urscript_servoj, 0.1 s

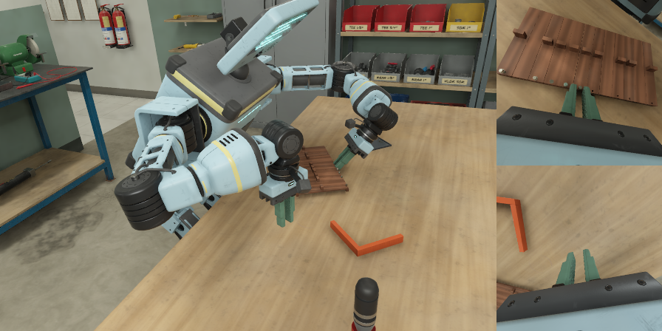R joints 126 70 -78 123 -83 100 78, 429 -330 107, 0 0 -100, -42 -91 0, 17. L joints 122 38 -98 94 128 -86 -98, 437 133 21, -58 -32 -75, -51 86 2, 12. Torso joints 272. Base. Camera 734 -1055 674, -42 78 -47, 90 44 -7
servoj([2.2048, 1.2236, -1.3682, 2.1495, -1.4449, 1.7498, 1.3698]) # right
rq_move(216) # right
servoj([2.1374, 0.6688, -1.7078, 1.6493, 2.2358, -1.4987, -1.7046]) # left
rq_move(227) # left
set_torso([0.272])
set_base([0.000, 0.000, 0.0000])

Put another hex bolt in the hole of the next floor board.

servoj([2.1986, 1.2247, -1.3720, 2.1503, -1.4502, 1.7440, 1.3686]) # right
servoj([2.1594, 0.6691, -1.7194, 1.6529, 2.2544, -1.4999, -1.7029]) # left
set_torso([0.275])
